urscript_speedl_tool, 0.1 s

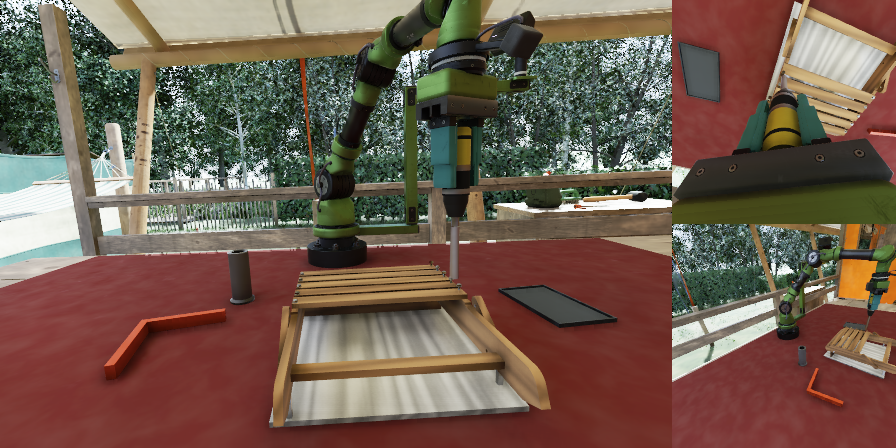R 155 12 408, 0 100 0, -86 1 -52, 34. Camera 243, -1 16 99, 100 5 0

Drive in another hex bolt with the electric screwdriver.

speedl(in_tool([0.000, 0.000, 0.000, 0.00, 0.00, 0.00]), a=5)
rq_move(190)
